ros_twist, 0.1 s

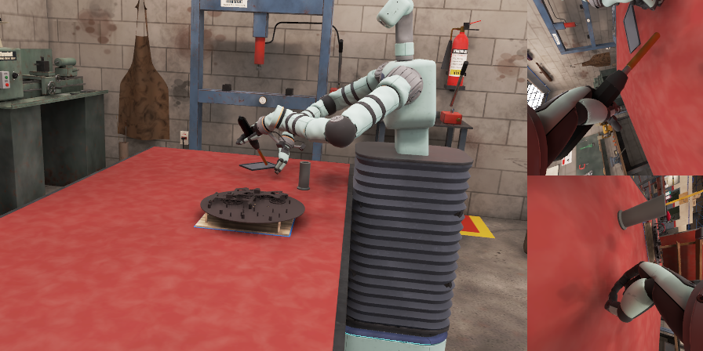R 487 3 14, 44 1 -90, -19 98 -9, 0, tips 15 34 90, 16 45 91, 6 37 54. L 599 176 156, 77 15 -62, -26 96 -9, 0, tips 20 -58 97, 16 -61 105, 4 -33 103. Base. Camera 225 1936 501, 15 -96 -25, -98 -17 5

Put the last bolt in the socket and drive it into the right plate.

right_twist: {linear: {x: -0.024, y: 0.027, z: 0.002}, angular: {x: 0.14, y: -0.59, z: 1.05}}
right_gripper: {position: 0.000}
right_thumb: {thumb_x: 0.000, thumb_y: 0.000, thumb_z: 0.000}
right_index: {index_x: 0.000, index_y: 0.000, index_z: 0.000}
right_middle: {middle_x: 0.000, middle_y: 0.000, middle_z: 0.000}
left_twist: {linear: {x: 0.004, y: -0.119, z: -0.062}, angular: {x: -0.21, y: 0.04, z: -0.22}}
left_gripper: {position: 0.000}
left_thumb: {thumb_x: 0.000, thumb_y: 0.000, thumb_z: 0.000}
left_index: {index_x: 0.000, index_y: 0.000, index_z: 0.000}
left_middle: {middle_x: 0.000, middle_y: 0.000, middle_z: 0.000}
cmd_vel: {linear: {x: 0.000, y: 0.000}, angular: {z: 0.00}}
